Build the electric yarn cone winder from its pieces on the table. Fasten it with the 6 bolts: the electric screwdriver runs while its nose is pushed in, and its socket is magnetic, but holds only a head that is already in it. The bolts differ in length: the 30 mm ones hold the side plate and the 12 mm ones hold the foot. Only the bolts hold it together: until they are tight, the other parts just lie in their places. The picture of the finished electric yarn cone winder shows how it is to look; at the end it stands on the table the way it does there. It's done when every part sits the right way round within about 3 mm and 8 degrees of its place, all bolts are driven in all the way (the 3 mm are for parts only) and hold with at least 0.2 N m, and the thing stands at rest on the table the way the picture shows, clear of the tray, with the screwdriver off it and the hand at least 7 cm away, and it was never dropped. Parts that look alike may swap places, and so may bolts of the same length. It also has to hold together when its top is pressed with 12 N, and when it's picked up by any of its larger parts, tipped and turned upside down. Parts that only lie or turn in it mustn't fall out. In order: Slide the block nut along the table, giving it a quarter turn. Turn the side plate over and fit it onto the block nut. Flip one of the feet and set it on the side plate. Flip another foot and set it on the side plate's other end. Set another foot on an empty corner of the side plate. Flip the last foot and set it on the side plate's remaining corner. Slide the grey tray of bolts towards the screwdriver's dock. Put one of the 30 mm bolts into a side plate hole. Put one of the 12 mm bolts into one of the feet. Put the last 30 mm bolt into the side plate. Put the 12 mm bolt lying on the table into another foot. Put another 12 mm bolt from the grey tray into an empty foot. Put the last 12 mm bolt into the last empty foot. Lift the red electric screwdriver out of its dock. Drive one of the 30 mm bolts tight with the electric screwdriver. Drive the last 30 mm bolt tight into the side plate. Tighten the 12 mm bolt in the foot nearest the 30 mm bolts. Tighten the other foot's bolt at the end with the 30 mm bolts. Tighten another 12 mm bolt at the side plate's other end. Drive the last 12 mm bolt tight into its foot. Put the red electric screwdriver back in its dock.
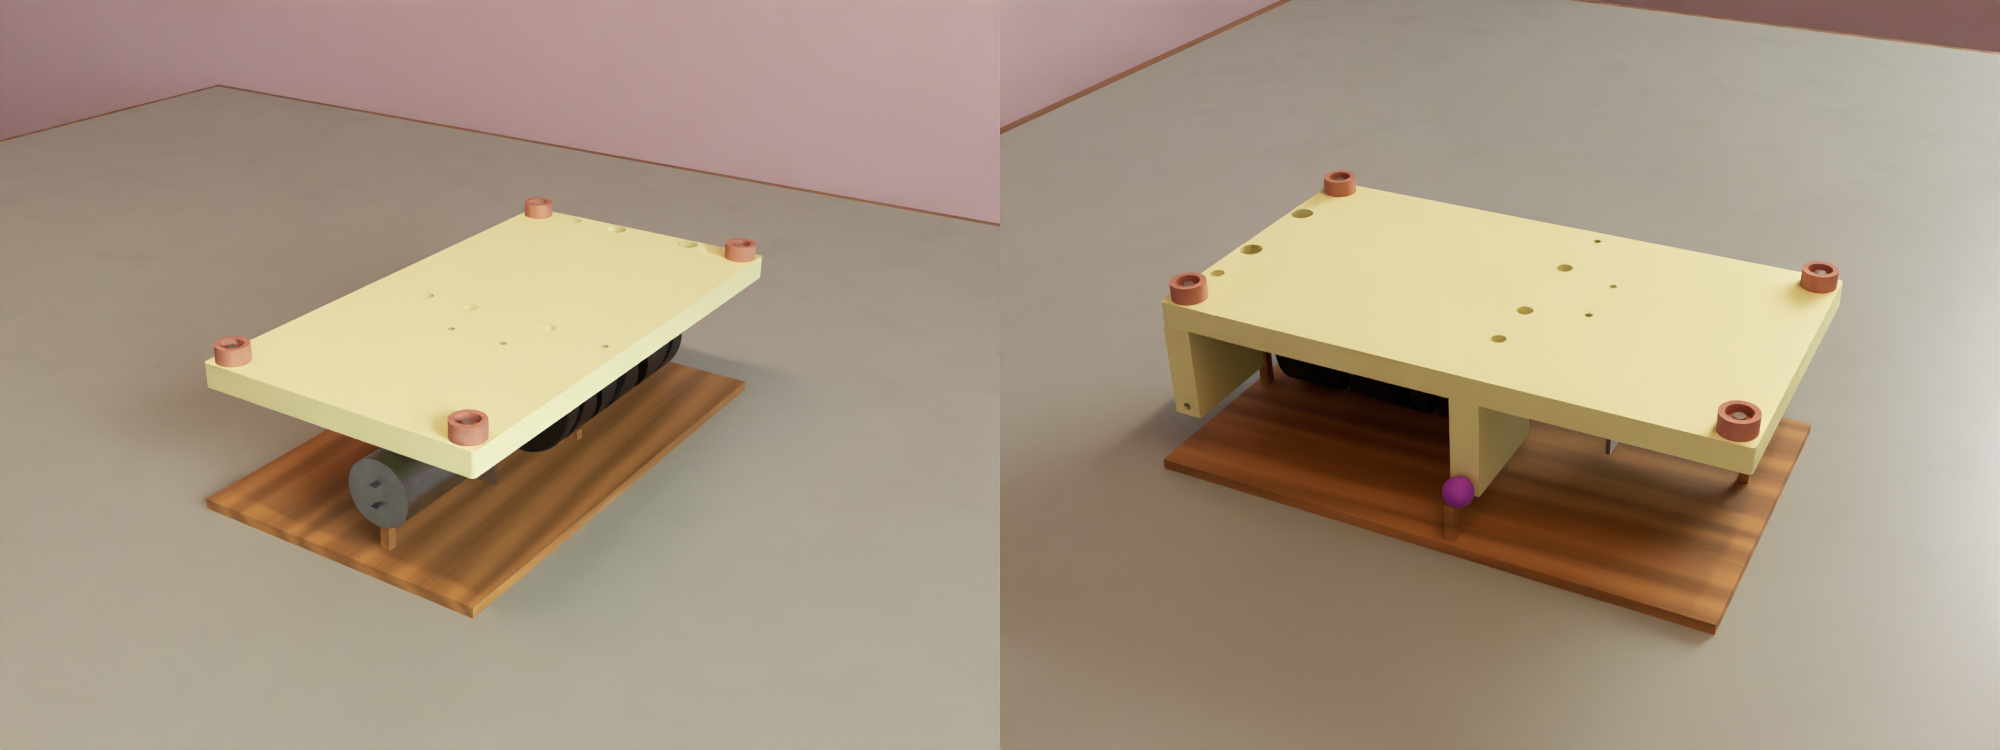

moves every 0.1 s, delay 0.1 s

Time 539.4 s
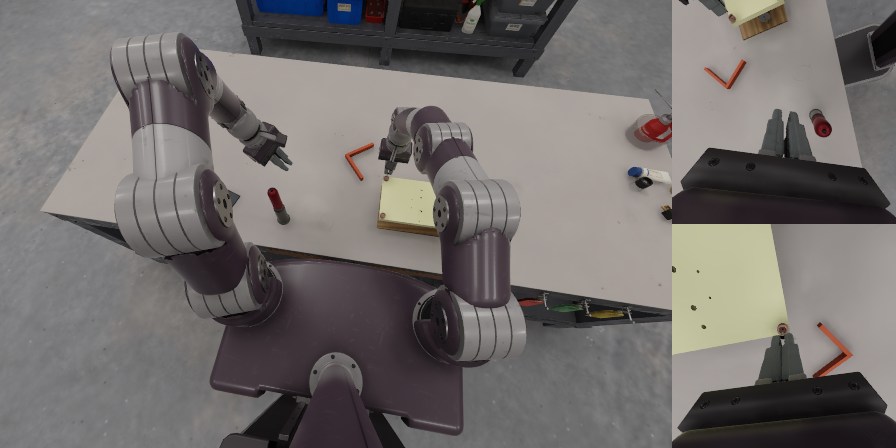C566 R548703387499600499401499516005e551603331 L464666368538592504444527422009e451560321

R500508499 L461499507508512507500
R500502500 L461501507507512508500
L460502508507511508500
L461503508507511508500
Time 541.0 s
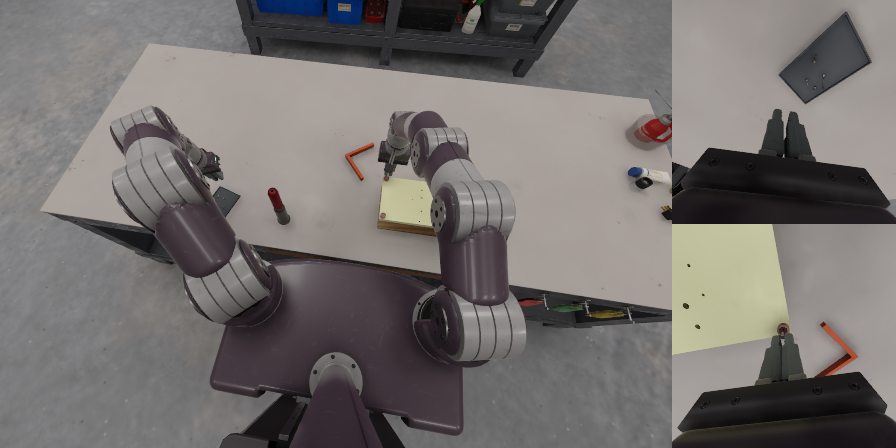C566 R548706388500600499401500516005e551607331 L399707383506597523402510485009e422595330

L473544505503507508500
L484537503503504506500
R501499498 L493527501
L498517500
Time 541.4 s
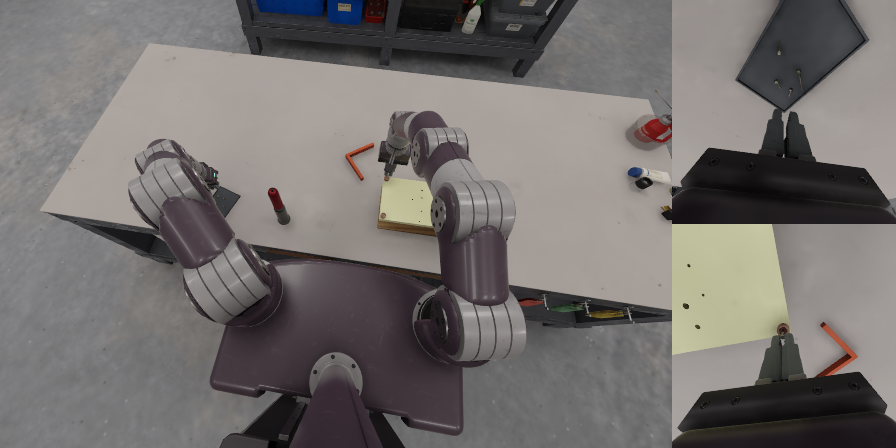C566 R548706388500600499401500516005e551607331 L389725385500597526400502495009e418617330

L500508499501500501500
hold
hold
hold
hold
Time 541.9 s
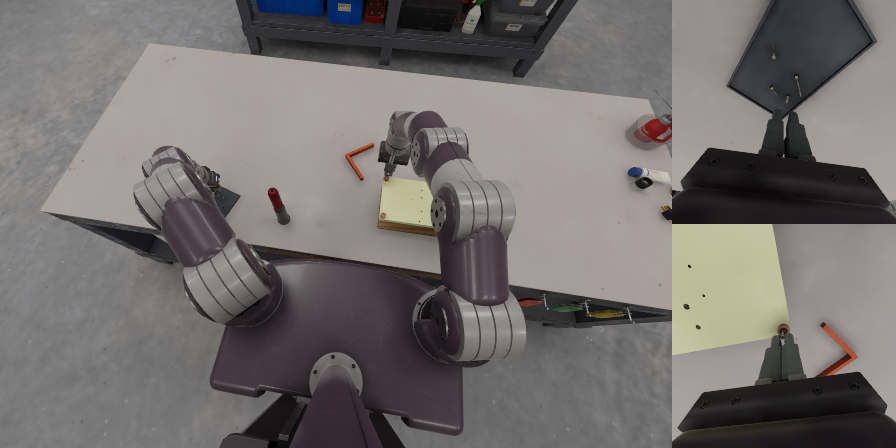C566 R548706388500600499401500516005e551607331 L389728385499596527400501495009e417622330

hold
L501499499
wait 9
L501499499
L501501499
L500503499500500500503
L500504498500500500503
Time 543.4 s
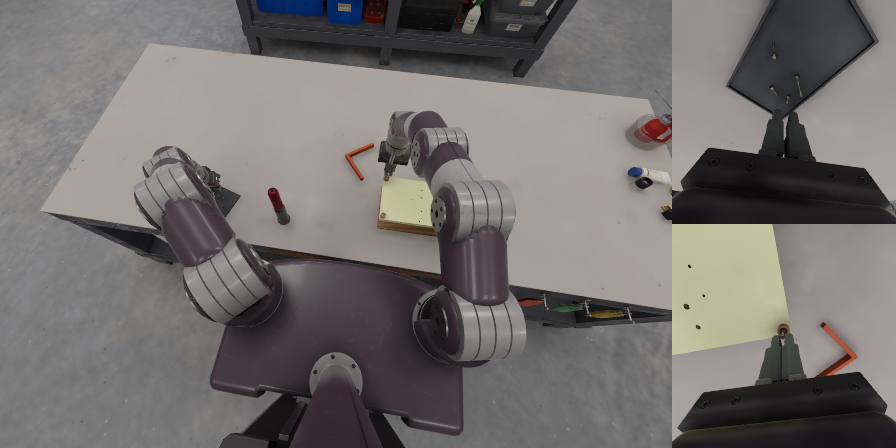C566 R548706388500600499401500516005e551607331 L389729385499596527400501495011e417624330

L500504498500500500496
L500504499
L500504498
L501504498
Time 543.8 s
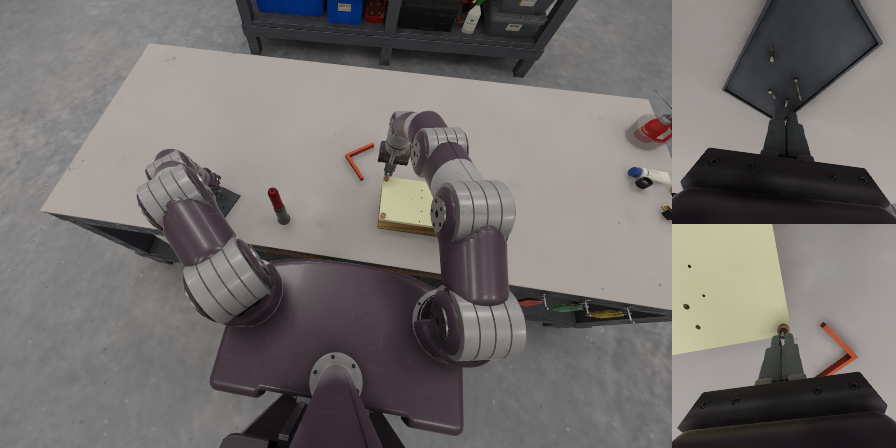C566 R548706388500600499401500516005e551607331 L388731385499596527400501495006e417626330

L501504498
L501503499
L501501499
L501498499
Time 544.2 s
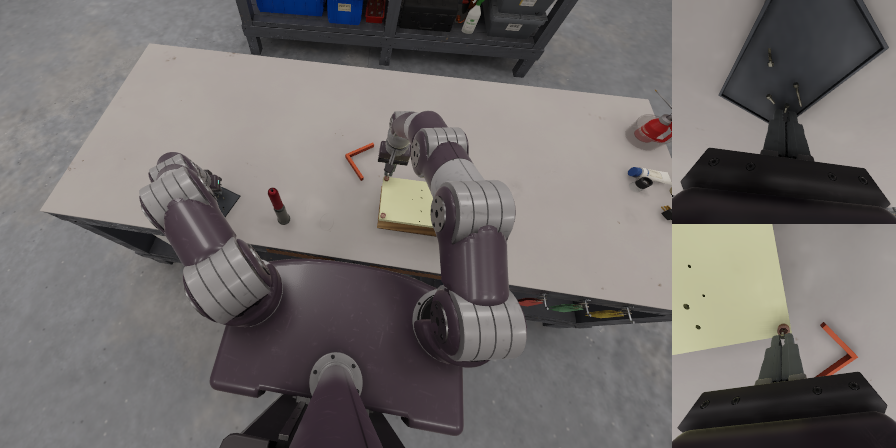C566 R548706388500600499401500516005e551607331 L388733385499596527400501495006e417628329

hold
hold
hold
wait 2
L501499499500500500493
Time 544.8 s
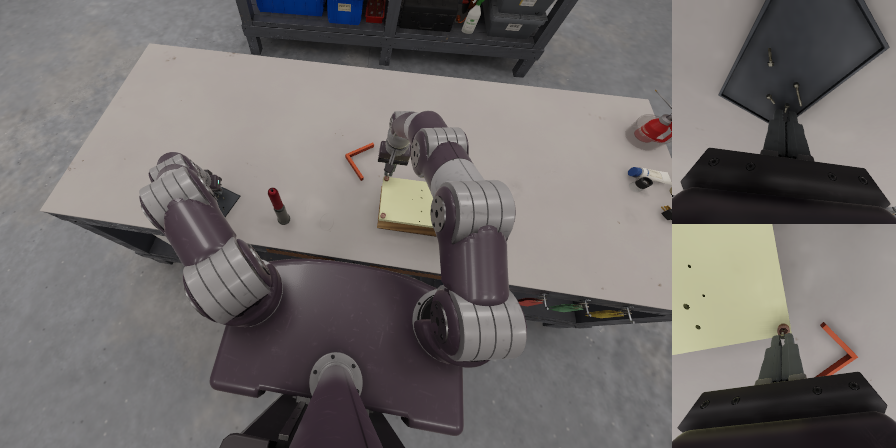C566 R548706388500600499401500516005e551607331 L388733385499596527400501495006e417628329

hold
hold
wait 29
R500501499
R500503499
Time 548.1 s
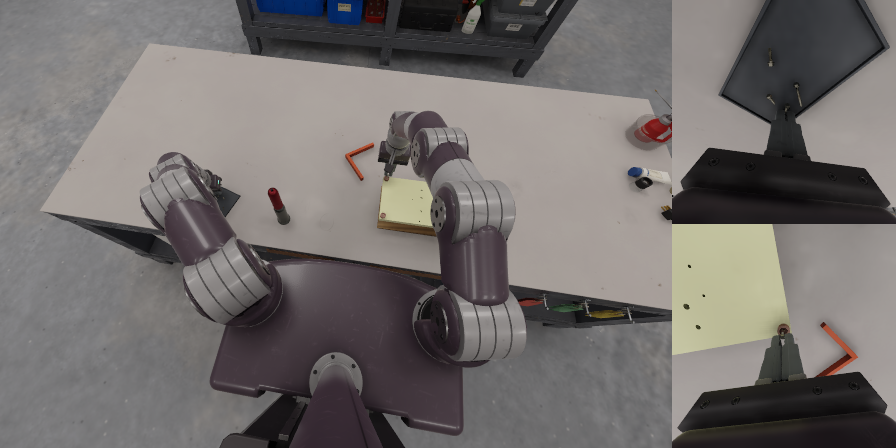C566 R548706388500600499401500516005e551607331 L388733385499596527400501495001e417628330

R500504499
R500503499
R500502499
hold
